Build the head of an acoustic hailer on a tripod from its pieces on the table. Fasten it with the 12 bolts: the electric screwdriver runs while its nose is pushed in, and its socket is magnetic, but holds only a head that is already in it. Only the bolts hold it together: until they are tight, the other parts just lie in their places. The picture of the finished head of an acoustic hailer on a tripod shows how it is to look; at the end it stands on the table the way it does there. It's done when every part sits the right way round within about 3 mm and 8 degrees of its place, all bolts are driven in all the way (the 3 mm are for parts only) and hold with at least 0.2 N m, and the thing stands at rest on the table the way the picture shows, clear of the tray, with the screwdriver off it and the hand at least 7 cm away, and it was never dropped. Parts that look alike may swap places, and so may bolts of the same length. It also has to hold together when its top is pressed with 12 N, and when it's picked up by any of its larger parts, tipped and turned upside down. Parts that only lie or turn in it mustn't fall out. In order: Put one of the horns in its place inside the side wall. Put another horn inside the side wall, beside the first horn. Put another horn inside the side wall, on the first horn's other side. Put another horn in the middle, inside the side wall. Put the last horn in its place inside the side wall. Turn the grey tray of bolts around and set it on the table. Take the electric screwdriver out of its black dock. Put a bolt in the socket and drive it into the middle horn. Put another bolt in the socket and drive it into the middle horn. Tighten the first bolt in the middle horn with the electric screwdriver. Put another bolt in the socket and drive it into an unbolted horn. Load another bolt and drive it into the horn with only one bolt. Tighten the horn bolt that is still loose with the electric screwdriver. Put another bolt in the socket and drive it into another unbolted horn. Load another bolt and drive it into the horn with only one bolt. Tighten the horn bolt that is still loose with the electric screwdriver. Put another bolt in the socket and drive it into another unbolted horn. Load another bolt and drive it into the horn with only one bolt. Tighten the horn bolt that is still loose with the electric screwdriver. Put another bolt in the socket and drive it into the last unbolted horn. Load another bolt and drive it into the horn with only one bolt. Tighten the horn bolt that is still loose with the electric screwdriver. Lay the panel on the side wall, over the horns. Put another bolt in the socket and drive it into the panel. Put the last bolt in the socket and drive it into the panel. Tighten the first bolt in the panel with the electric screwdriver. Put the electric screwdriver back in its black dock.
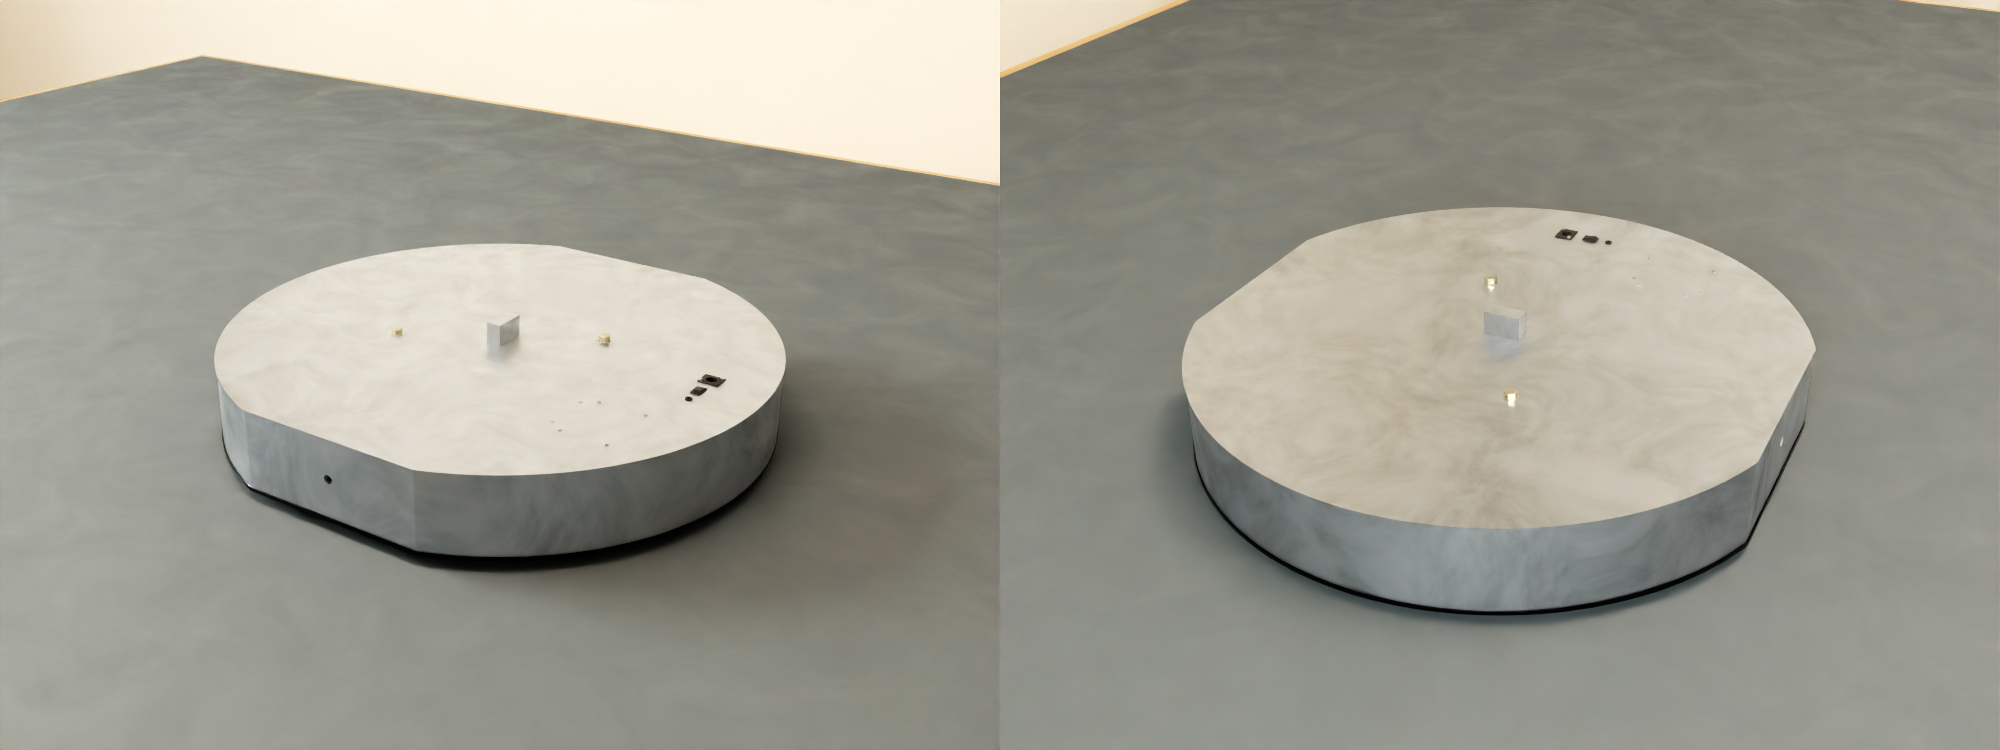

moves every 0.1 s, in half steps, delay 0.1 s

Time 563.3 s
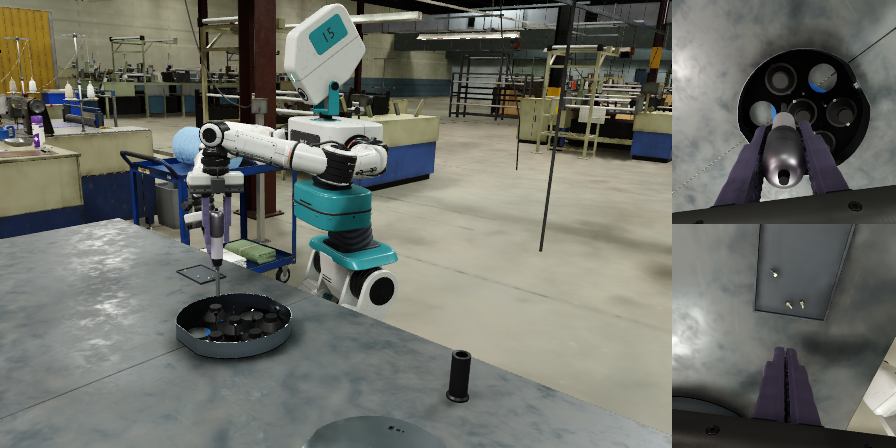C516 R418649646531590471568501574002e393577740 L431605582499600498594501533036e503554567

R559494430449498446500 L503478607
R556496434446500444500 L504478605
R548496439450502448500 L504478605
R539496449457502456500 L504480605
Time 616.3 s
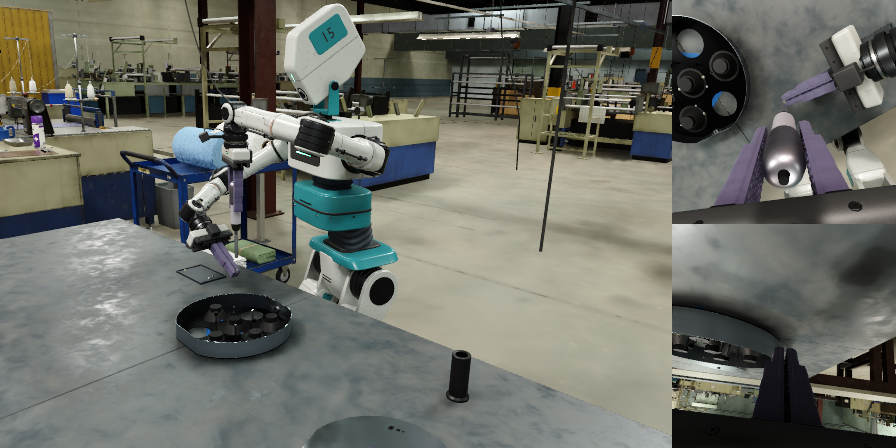C516 R434646626561555442568502573002e402600738 L432597626499600500458500591036e490539576

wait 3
R500500500500500500497
hold
hold
R501500502500500500504
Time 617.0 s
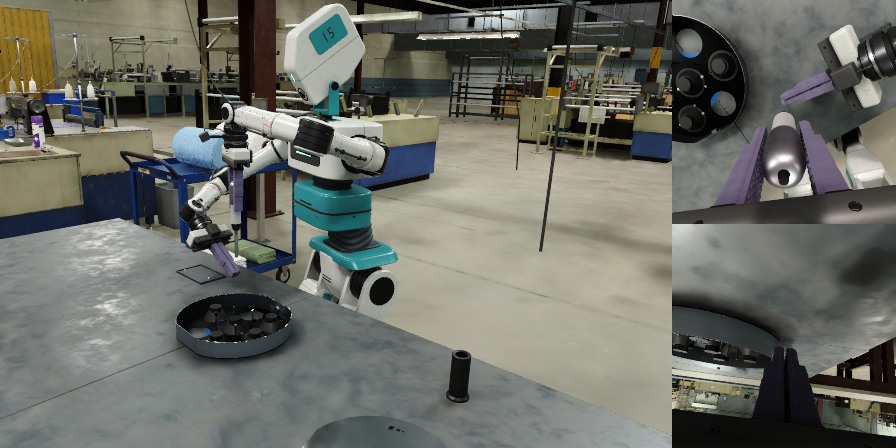C516 R434646626561555442568502573002e402600738 L432597626499600500458500591036e490539576

hold
R500500500
hold
hold
hold
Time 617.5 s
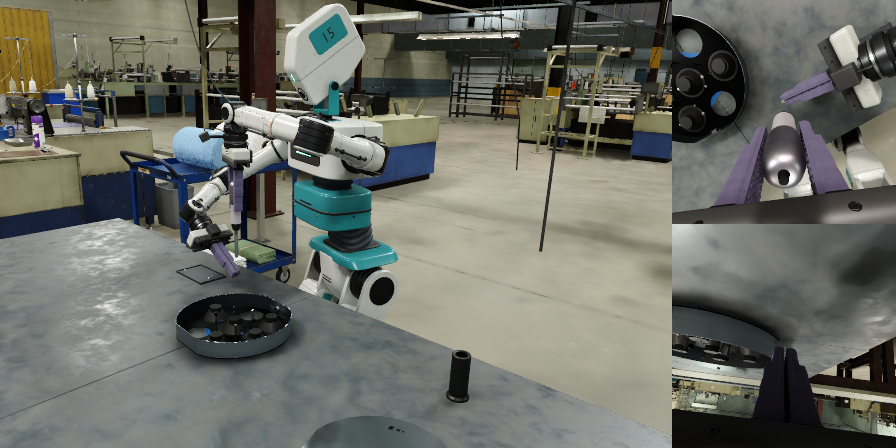C516 R434646626561555442568502573002e402600738 L432597626499600500458500591036e490539576

hold
hold
hold
hold
hold
hold
hold
R500500500500500500490
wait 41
L500504500
L502512499
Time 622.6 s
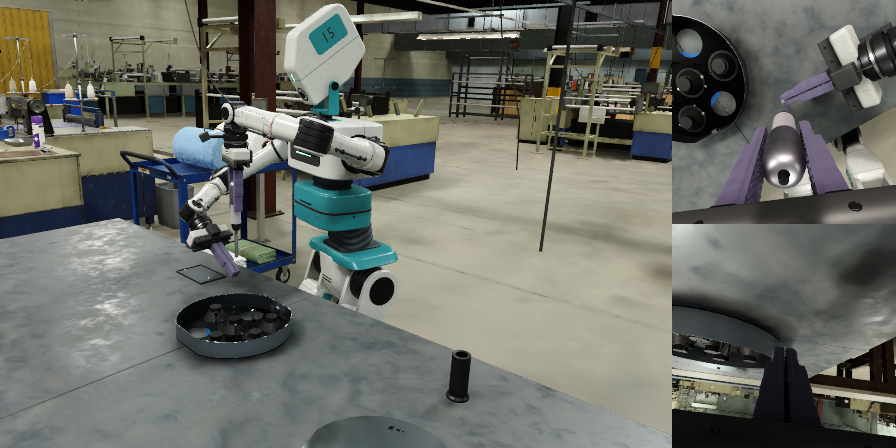C516 R434646626561555442568502573002e402600738 L432597626499600500458500591036e490539576

L502524499
L502532499
L502530499
L502524499
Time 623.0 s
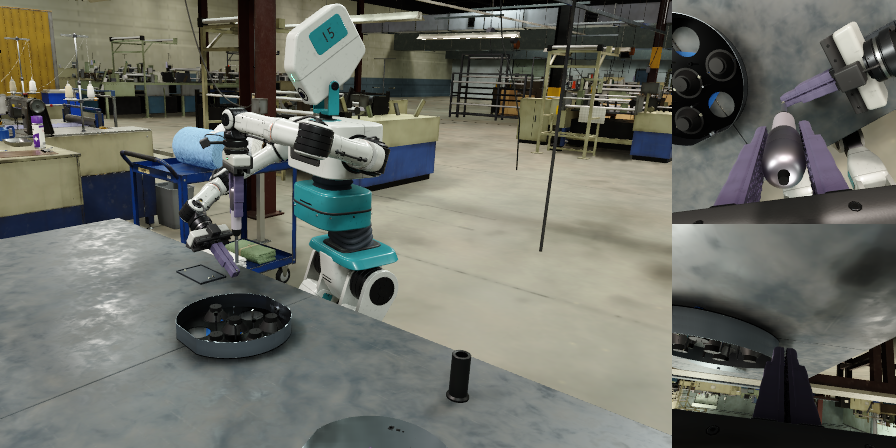C516 R434646626561555442568502573002e402600738 L432603626499600500458500591036e490542575

R500498500 L502516499
L499508498
L496502498500504500500
L496500498500510500500
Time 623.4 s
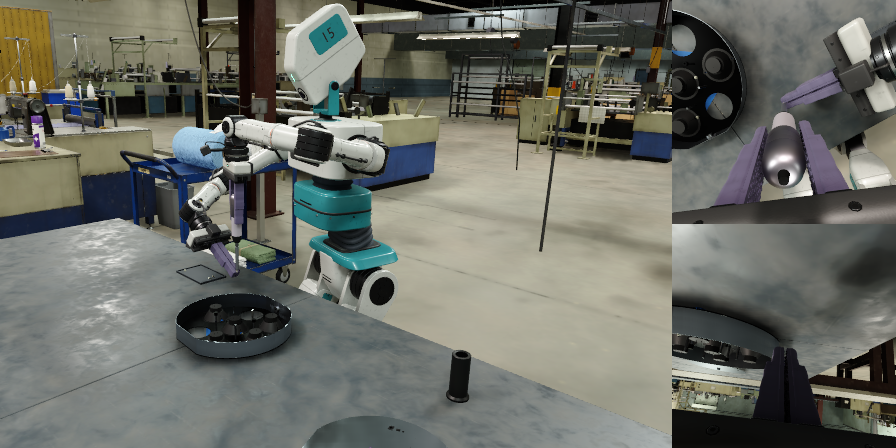C516 R433646626561555442568502573002e402600738 L432607626499600500459500591036e490543575

L502500499500514500500
L507498503500514500500
L503500505500514500500
R498498501 L496500505500514500500
